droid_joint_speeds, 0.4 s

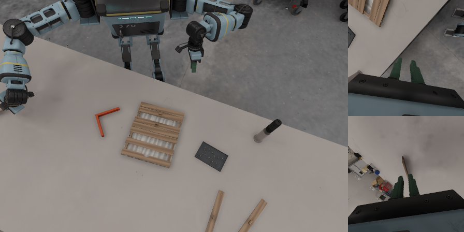R joints 120 68 -108 70 -127 90 52, 476 -715 816, -22 -69 -69, 60 46 -65, 14. L joints 122 64 -78 133 85 -95 155, 432 271 928, 24 1 -97, -97 4 -24, 24. Torso joints 336. Base. Camera 1105 26 1811, -42 10 -90, 15 99 5

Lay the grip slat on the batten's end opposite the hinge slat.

[-0.02, 0.01, 0.00, 0.00, 0.00, -0.02, 0.00, 0.88, 0.00, 0.00, 0.00, 0.00, 0.00, 0.00, 0.00, 0.79, 0.000, 0.000, 0.000, 0.000]
